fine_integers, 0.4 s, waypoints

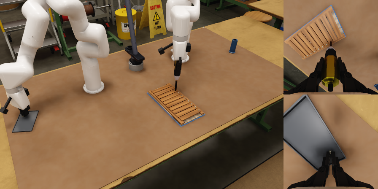R 98 -734 28, 0 0 -100, -84 -55 0, 6. L 359 60 201, 0 1 -100, -87 50 0, 33. Camera 1214 -668 900, -67 39 -64, 51 86 -1
9801,-73449,2787,27614,-14967,35,579,35906,5988,20126,-15722,27100,159,3324

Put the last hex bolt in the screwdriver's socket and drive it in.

9800,-73410,2696,27612,-14963,-103,889,35846,6025,19711,-15726,27154,96,0
